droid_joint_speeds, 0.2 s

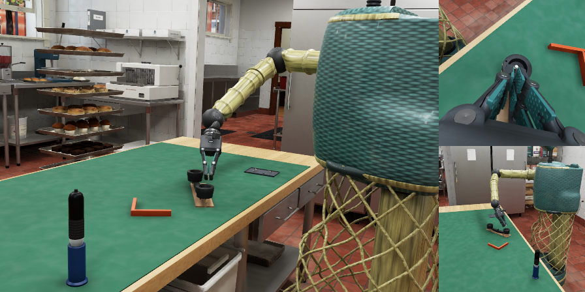R joints 93 17 59 107 -56 -34 -64, 521 185 106, -37 50 -78, 81 59 -1, 6. Torso joints 733. Base. Camera -456 1397 523, 60 -78 -20, -78 -62 5

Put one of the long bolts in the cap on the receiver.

[-0.09, -0.02, 0.03, -0.15, 0.03, -0.05, -0.13, 1.00, 0.000, 0.000, 0.000, 0.00]
